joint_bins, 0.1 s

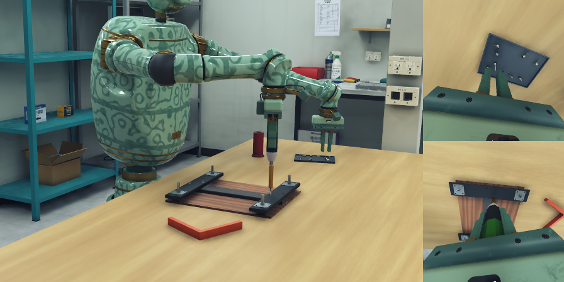R joints 95 36 -83 71 122 -113 52, 606 -264 178, 0 0 -100, 34 -94 0, 30. L joints 77 44 -76 65 106 -97 162, 587 367 41, -1 -1 -100, -92 -39 1, 13. Torso joints 275. Base. Camera 1163 -1779 502, -43 88 -20, 90 44 2

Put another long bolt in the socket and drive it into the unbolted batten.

128 128 128 128 128 128 128 1 128 128 128 128 128 128 128 54 128 128 128 128
